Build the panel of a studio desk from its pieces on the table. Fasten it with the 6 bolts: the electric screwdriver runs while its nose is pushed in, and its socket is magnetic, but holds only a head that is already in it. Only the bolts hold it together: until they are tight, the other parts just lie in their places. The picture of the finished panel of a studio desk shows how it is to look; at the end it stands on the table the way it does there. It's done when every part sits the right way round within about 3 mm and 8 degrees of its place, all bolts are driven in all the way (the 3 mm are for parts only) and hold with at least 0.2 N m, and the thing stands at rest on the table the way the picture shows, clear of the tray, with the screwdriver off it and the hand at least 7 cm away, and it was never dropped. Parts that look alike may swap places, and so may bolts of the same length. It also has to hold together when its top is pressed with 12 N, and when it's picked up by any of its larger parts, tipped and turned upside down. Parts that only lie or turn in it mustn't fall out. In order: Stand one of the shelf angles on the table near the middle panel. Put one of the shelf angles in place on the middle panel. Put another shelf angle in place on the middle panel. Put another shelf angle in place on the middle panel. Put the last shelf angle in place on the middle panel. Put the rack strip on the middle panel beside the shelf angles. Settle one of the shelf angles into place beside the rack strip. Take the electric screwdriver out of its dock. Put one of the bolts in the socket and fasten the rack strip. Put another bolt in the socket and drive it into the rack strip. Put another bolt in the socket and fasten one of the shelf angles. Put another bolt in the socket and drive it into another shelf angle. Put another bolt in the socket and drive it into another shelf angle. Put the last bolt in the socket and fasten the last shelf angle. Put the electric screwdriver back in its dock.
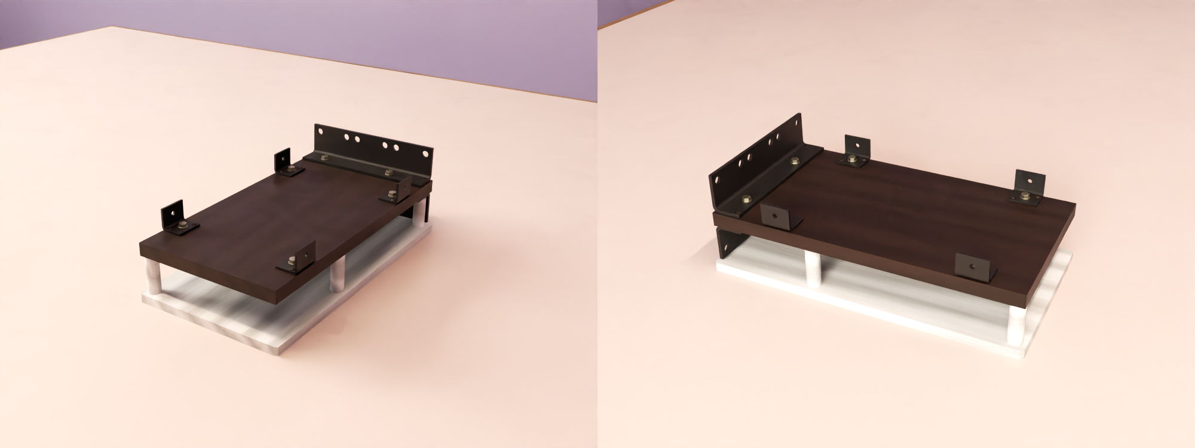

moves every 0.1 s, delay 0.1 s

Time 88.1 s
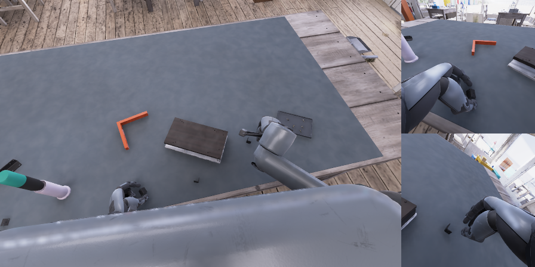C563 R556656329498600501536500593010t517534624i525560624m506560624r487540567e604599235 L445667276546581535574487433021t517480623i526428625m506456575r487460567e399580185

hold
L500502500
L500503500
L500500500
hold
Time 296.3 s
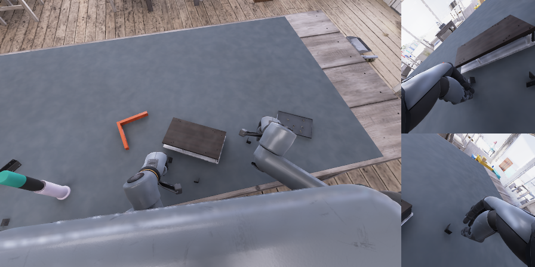C563 R556656329498600501536500593010t517534624i525560624m506560624r487540567e604599235 L465664298501600500503500400000t514457623i524450625m506456569r487459561e402602213

Lt503499500i500501500m500500501r500500501
Lt504488496i499512495m500500501
Lt504484494i499516493m500499498r500500499
Lt503489496i499511495m500500497
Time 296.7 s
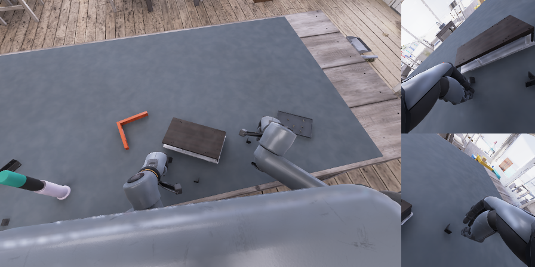C563 R556656329498600501536500593010t517534624i525560624m506560624r487540567e604599235 L465664298501600500503500400000t514457623i524451624m506456569r487459561e402602213

Lt504491497i499509496m500500498
Lt504490497i499510496m500500499r500499499
Lt505488496i499513495m500499499r500499499
Lt504490496i499511495r500499498
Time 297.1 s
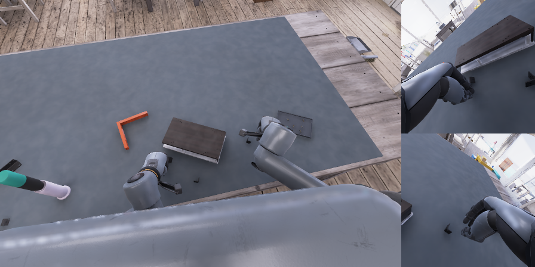C563 R556656329498600501536500593010t517534624i525560624m506560624r487540567e604599235 L465664298501600500503500400000t514457623i524451624m506456566r487458559e402602213

Lt503501500i500499500m500500501r500501501
Lt503502501m500501505r500501504
Lt505486495i499514494m500501503r500501503
Lt504484494i499516493m500500499r500500499
